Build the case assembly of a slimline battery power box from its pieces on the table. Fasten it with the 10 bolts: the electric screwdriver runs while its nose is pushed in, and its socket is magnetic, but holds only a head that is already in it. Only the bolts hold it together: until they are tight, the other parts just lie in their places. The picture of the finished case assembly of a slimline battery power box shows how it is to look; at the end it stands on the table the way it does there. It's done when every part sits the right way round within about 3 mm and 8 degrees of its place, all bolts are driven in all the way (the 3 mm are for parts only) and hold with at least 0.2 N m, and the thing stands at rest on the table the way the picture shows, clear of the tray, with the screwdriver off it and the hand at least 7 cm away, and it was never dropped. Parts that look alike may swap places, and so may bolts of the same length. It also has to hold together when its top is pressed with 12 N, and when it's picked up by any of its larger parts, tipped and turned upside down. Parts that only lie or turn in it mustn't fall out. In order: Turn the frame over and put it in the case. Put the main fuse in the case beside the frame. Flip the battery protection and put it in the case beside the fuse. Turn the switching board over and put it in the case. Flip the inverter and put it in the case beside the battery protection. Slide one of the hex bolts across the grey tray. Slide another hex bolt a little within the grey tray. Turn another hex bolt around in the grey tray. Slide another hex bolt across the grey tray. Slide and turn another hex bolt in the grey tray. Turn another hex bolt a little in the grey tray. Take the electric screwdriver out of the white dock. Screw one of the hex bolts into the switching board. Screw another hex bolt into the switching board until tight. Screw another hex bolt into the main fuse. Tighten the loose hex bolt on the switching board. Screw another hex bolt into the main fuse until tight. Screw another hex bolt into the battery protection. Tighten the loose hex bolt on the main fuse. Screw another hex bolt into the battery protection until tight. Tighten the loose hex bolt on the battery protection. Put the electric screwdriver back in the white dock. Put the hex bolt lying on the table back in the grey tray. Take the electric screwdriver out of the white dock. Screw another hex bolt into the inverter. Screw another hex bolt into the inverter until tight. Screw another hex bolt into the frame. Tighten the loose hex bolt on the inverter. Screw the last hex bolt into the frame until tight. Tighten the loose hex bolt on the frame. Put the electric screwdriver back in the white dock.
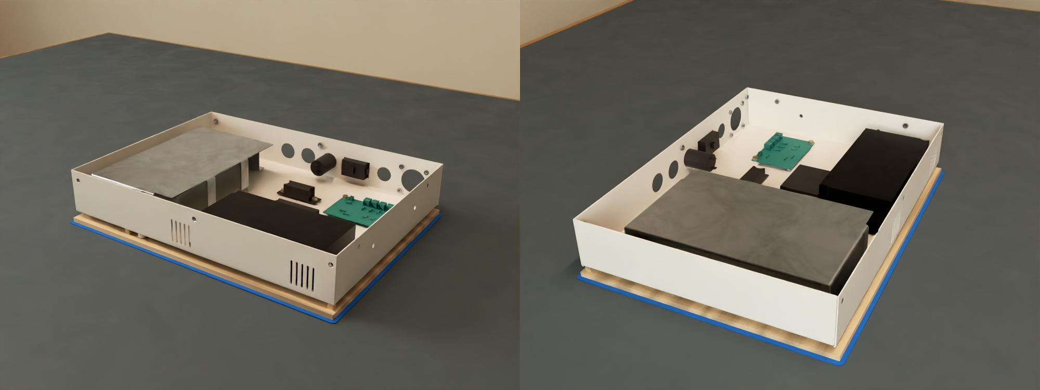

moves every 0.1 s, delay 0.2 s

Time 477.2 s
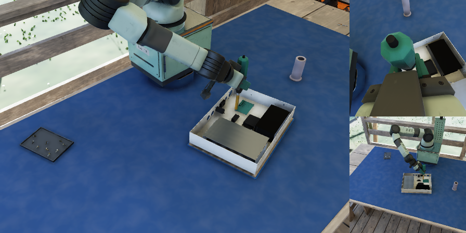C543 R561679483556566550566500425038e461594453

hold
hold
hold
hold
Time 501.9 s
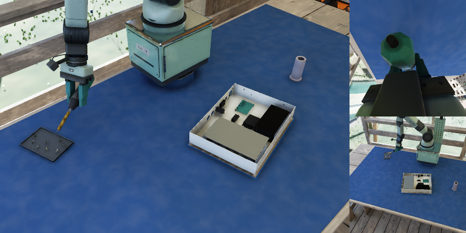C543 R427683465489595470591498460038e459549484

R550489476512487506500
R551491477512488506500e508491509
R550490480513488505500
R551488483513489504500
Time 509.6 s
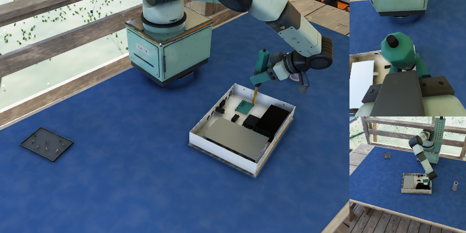C543 R573678490438567541555500583038e545589464

hold
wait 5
R501500500
R501501500
hold
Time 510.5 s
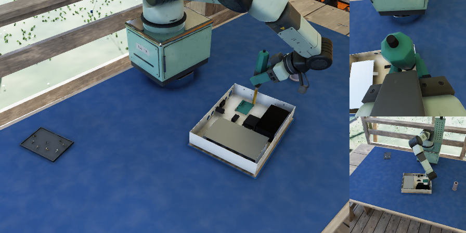C543 R573678489438567541555500583038e545589464

R500501500
R500501500
R500501500
hold
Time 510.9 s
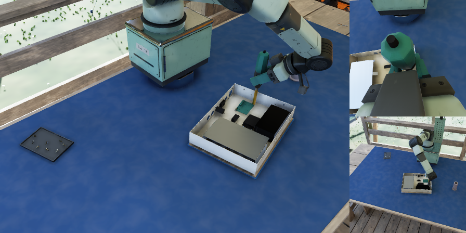C543 R573679490437566541555500583038e546590464

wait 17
R500501500
R500502500
R500503500
R500503500
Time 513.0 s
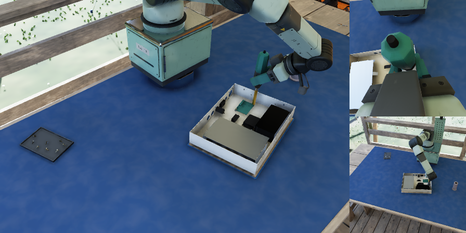C543 R573679489437566541555500583038e546590464

R500503500
hold
hold
hold
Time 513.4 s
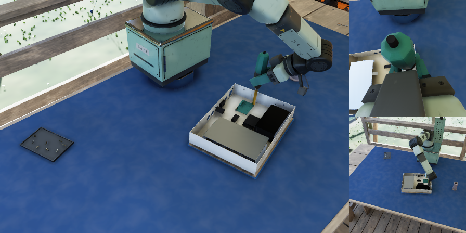C543 R573680489437566541555500583038e546590464

hold
hold
hold
hold
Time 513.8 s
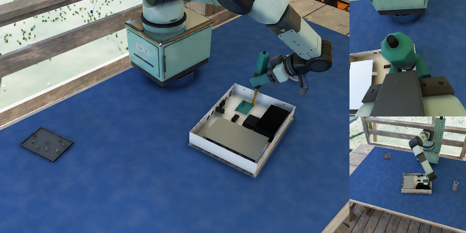C543 R573680489437566541555500583038e546590464

hold
hold
hold
hold
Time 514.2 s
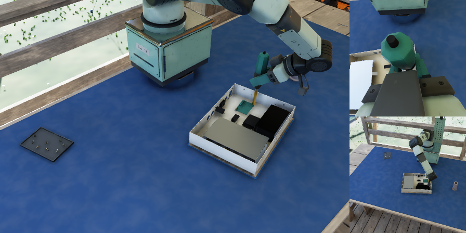C543 R573680489437566541555500583038e546590464

R500502500
hold
hold
hold
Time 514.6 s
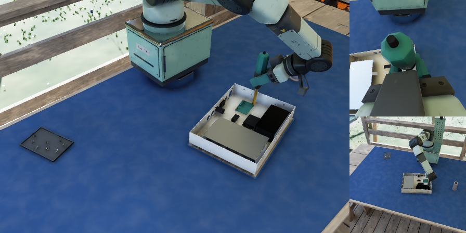C543 R573680489437566541555500583038e546591464

hold
hold
hold
hold
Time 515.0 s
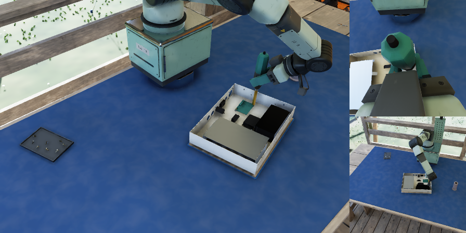C543 R573680489437566541555500583038e546591464

hold
hold
hold
R500502500
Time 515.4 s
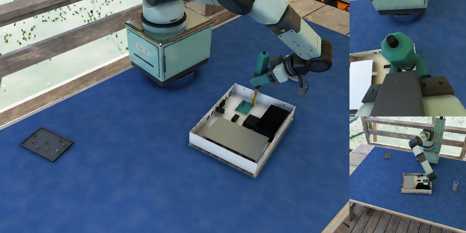C543 R573680489437566541555500583038e546591464

hold
R500502500
hold
R500502500
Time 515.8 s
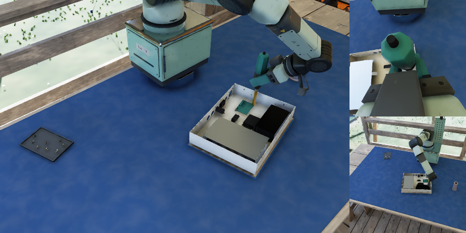C543 R573680489437566541555500583038e546591464

hold
R500502500
R500503500
hold
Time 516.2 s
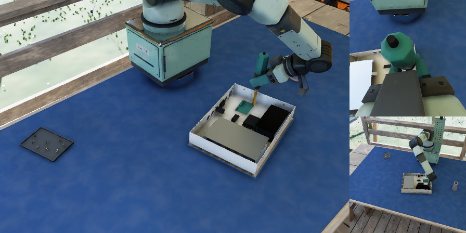C543 R573680489437566541555500583038e546591464

hold
hold
hold
hold
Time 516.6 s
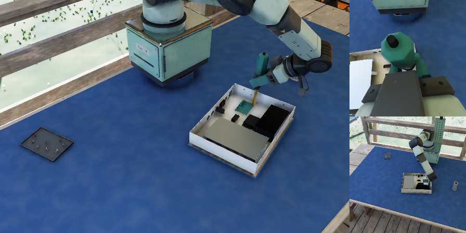C543 R573681489437566541555500584038e546591464

hold
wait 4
R501499500
R501497500
R500494500
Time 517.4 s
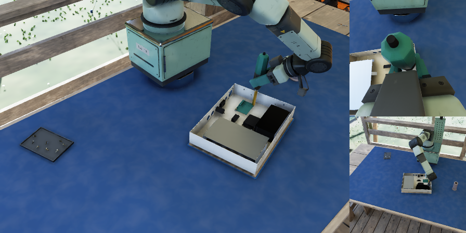C543 R573680489437566541555500583038e546591464

R500492500
R501489500
R501490500
R500493500
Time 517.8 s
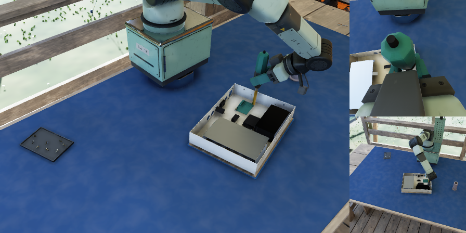C543 R573678489438567541555500583038e545589464

hold
hold
hold
hold
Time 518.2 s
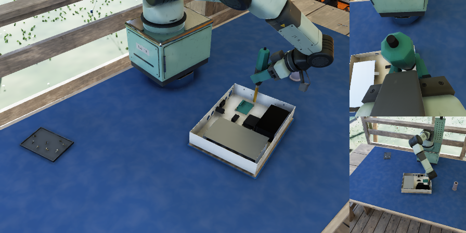C543 R573676490438567541555500583038e545588464

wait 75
R500492500500501500500
R499480499498504500500
R496469493495508500500
R492463484493512501500
R486469474492514502500
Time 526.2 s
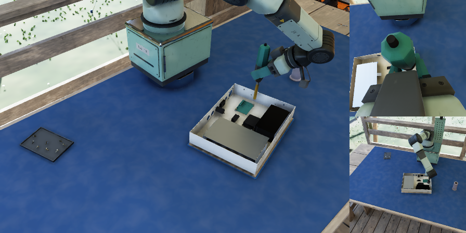C543 R572669488440568542560503580038e541581465

R479482463491515502500
R474493456491516502500
R473499455491515503500
R470502456491515504500
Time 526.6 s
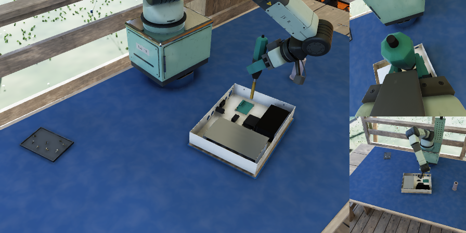C543 R564660474448572546576514564038e530572463

R467503460492515504500
R462503461492515504500
R458503461492515504500
R456503464492515505500
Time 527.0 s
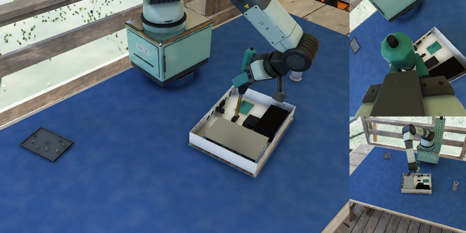C543 R550662457455575548587525543038e519570460

R457503468492515506500
R455504471492515506500
R452504473493515506500
R450504475494515507500
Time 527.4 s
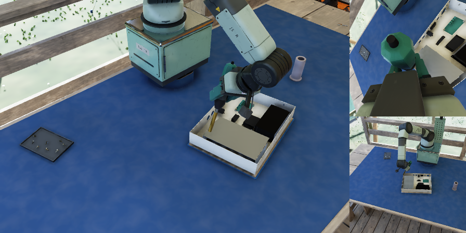C543 R531664443460578548591536519038e508568459

R448504477494515507500
R448504480494514507500
R446504483495515508500
R447504487495515508500
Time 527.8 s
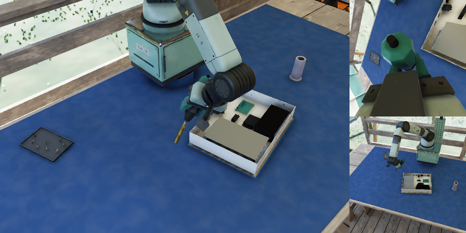C543 R509666433463578550589546495038e498568458

R447505490496515509500
R447504493496515509500
R446504496497515509500
R445505499497515509500
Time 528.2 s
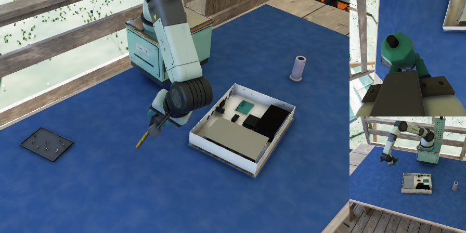C543 R487668428465577553579555473038e489570457

R446506502498515509500
R447505505498514509500
R445505507498515509500
R446505510499515509500
